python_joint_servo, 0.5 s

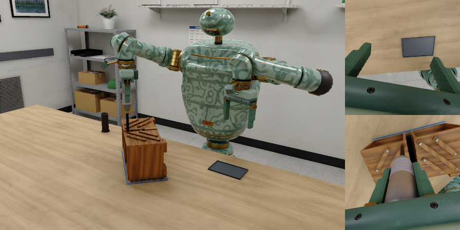R joints 121 31 -102 81 -109 112 57, 558 -179 314, 0 0 -100, -71 -70 0, 34. L joints 100 53 -76 112 142 -130 86, 454 249 273, -1 0 -100, -34 -94 0, 100. Torso joints 287. Base. Camera 1439 567 626, -81 -49 -32, -52 85 2
right.servo_j([2.105, 0.535, -1.781, 1.406, -1.903, 1.963, 0.997])
right.gripper.move(0.034)
left.servo_j([1.738, 0.932, -1.328, 1.957, 2.486, -2.262, 1.509])
left.gripper.move(0.100)
torso.move(0.287)
base.move(0.000, 0.000, 0.000)

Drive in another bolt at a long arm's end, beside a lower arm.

right.servo_j([2.095, 0.538, -1.781, 1.411, -1.905, 1.953, 1.004])
right.gripper.move(0.025)
left.servo_j([1.739, 0.931, -1.328, 1.955, 2.486, -2.263, 1.508])
